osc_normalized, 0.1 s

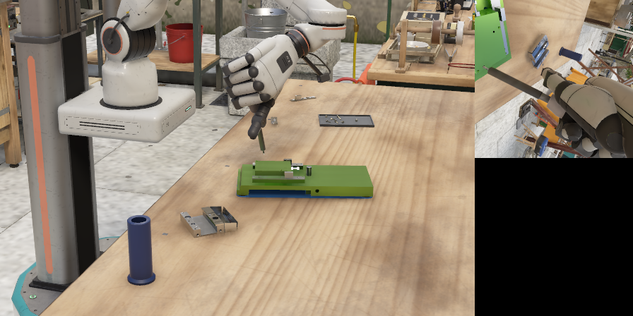R 430 -349 950, -91 -7 -42, 16 -97 -19, 0, tips 93 135 112, 31 52 96, 8 51 81, -16 50 78, -41 60 91. Base. Camera 951 -1918 1415, -27 90 -34, 96 29 0

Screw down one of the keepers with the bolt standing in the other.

[-0.036, 0.034, -0.038, 0.018, -0.005, -0.059, 0.99, 0.000, 0.000, 0.000, 0.000, 0.000, 0.000, 0.000, 0.000, 0.000, 0.000, 0.000, 0.000, 0.001, -0.006, -0.006, 0.000, 0.000, 0.000]
